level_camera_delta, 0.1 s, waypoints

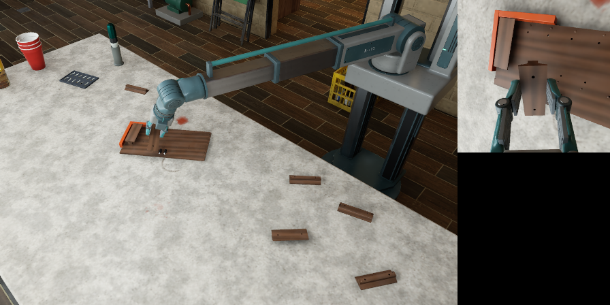R -261 855 1032, -37 88 30, 93 34 13, 36. Base. Camera 936, 0 68 73, 100 0 0

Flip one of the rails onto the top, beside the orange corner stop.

R480507533478506494489 B500500499
